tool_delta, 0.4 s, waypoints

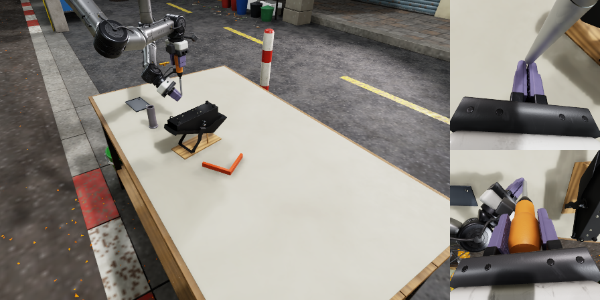R -218 483 1308, 0 100 1, 79 1 -62, 37. L -237 664 1313, 73 66 -16, -21 0 -98, 2. Base. Camera 788, 0 61 80, 100 0 0

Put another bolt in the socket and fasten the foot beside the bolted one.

R500500499500500500463 L500500499500500500515
